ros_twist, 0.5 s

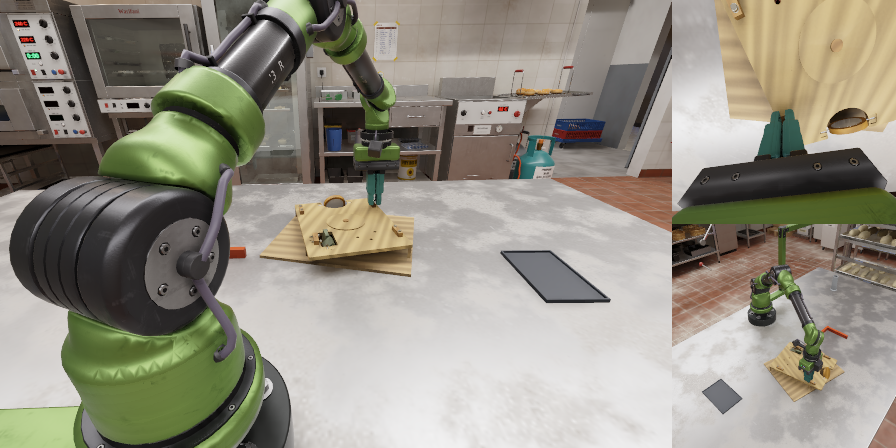R 502 -230 59, 0 -1 -100, -1 100 -1, 6. Camera -174 -122 314, 90 -2 -43, -3 -100 -1

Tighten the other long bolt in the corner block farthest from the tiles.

twist: {linear: {x: 0.005, y: 0.007, z: -0.001}, angular: {x: 0.01, y: -0.01, z: -1.48}}
gripper: {position: 0.007}
